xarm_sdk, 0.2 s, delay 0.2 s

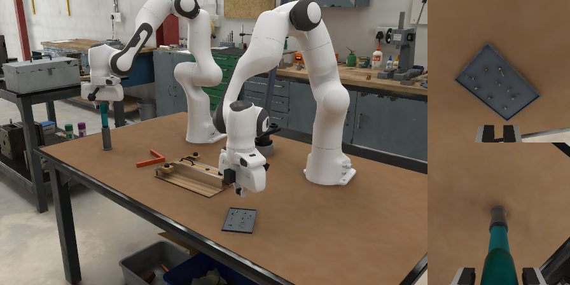R 464 -580 211, 0 -1 -100, 51 -86 1, 48. L 544 341 105, 0 0 -100, 22 98 0, 9. Camera 1456 1134 686, -67 -67 -33, -70 71 -1
right.set_servo_cartesian([464.1, -580.4, 210.5, 179.7, 0.1, 30.3])
right.set_gripper_position(510)
left.set_servo_cartesian([544.0, 340.7, 105.2, 179.9, 0.0, 167.6])
left.set_gripper_position(96)

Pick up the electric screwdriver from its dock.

right.set_gripper_position(2)
left.set_gripper_position(101)
